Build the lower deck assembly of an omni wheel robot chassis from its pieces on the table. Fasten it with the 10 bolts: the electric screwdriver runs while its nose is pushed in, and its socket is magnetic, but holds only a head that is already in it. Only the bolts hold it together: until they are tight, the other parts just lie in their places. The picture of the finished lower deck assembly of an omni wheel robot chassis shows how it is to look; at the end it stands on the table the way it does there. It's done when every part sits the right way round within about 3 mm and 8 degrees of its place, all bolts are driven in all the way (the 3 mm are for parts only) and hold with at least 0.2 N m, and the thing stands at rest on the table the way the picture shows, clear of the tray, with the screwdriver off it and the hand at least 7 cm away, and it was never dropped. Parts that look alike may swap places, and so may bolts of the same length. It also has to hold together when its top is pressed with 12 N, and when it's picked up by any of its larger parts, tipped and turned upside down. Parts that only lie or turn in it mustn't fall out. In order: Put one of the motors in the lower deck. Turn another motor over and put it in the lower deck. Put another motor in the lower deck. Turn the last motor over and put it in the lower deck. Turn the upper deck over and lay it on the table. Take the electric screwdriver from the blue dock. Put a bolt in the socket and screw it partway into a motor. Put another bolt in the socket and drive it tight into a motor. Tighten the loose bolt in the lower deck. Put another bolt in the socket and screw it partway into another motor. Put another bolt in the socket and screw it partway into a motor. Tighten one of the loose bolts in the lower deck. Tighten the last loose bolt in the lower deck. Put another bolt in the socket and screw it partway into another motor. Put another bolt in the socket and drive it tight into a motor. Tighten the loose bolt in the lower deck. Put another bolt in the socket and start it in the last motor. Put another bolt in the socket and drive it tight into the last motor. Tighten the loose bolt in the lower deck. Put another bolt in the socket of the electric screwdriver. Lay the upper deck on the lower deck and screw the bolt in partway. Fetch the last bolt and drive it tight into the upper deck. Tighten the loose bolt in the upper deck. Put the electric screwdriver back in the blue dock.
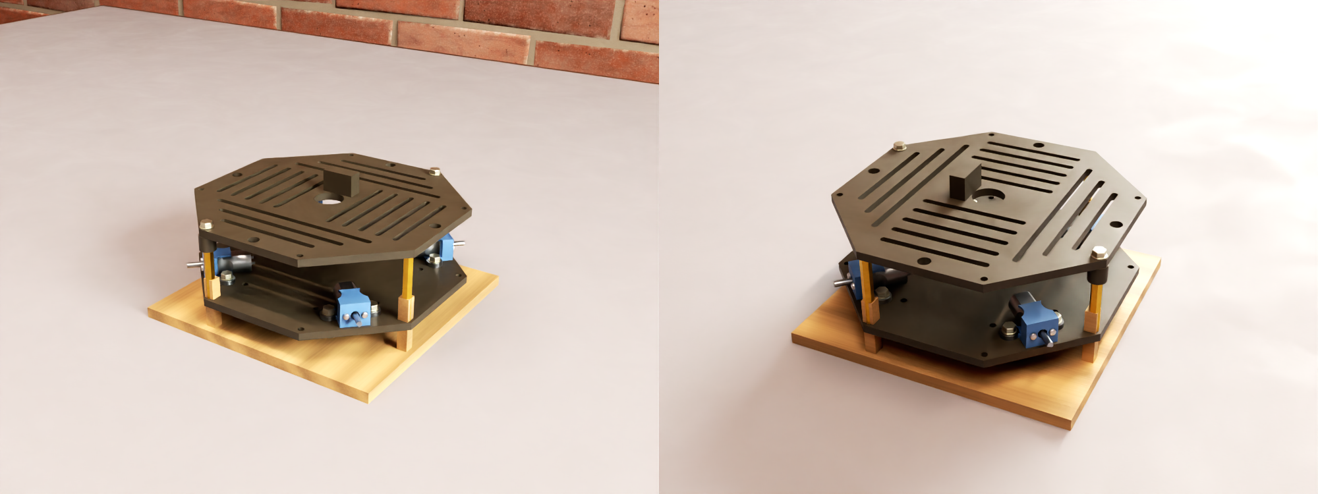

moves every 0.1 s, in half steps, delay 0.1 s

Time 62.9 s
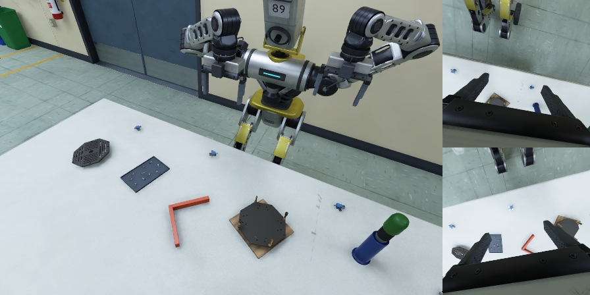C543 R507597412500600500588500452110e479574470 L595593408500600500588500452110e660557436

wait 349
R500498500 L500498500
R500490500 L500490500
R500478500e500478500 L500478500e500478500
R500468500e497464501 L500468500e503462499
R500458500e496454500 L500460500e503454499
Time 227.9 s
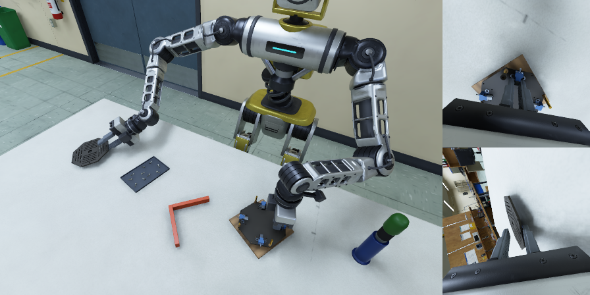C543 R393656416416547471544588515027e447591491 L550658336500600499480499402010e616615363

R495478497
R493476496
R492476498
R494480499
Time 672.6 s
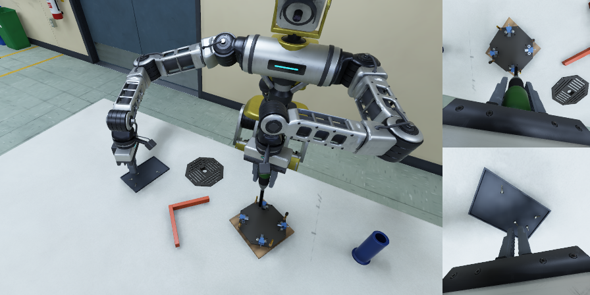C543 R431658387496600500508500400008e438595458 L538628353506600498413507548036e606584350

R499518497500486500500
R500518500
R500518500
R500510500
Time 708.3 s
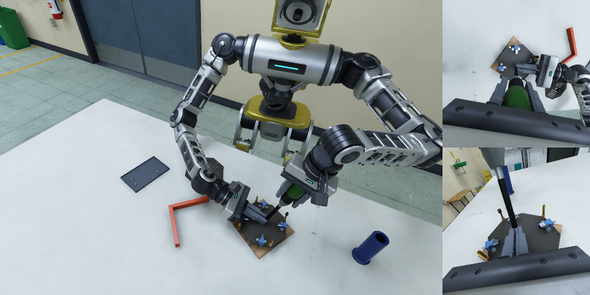C543 R542656339586538465462500407002e472630427 L549625336475596508416474547036e630590352

R500508500502500501511
R501508503
L501494498
L504492498
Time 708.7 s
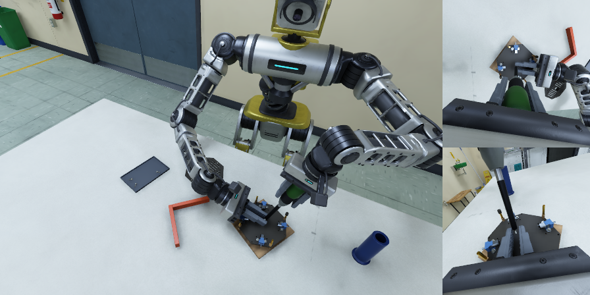C543 R542656339586537465462500408013e472630426 L549625336475596509416474547036e630590352

L504492498
hold
R499502502
R496496502 L498498499
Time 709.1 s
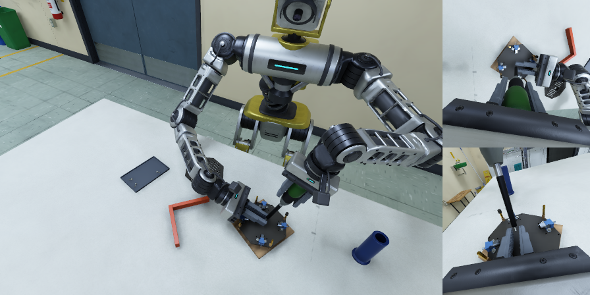C543 R542656339586537465462500407013e472630427 L550624336475596509416474547036e630590352

R485490505 L500484500499500497500
R472482511 L496470502499500495500
R454476519 L470472510495500490500
R441472525 L442484519493500484500
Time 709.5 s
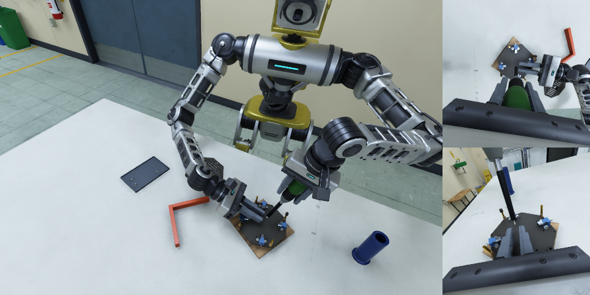C543 R538653341586538465462500407013e470629428 L549620336477597507415477547036e629588351

R435470526 L426492523493500480500
R434468528 L423496524493500480500
R437470527 L431506522492500481500
R442472523 L444516520491500483500
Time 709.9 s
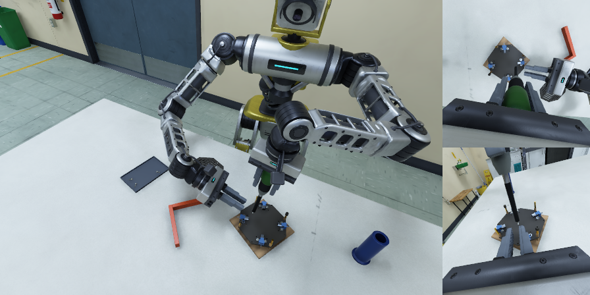C543 R521646347585538465462500408013e459624437 L531620341494600502413494549036e604582350

R455478517 L467522513495500490500
R469484512 L487524506498500496500
R487492506 L498518499
R496498502
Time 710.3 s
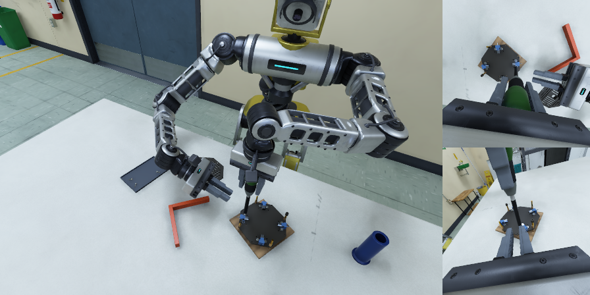C543 R514642350585538465462500408013e455622441 L526624343499600499413500549036e597582351

hold
hold
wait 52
L501500503
L500502504
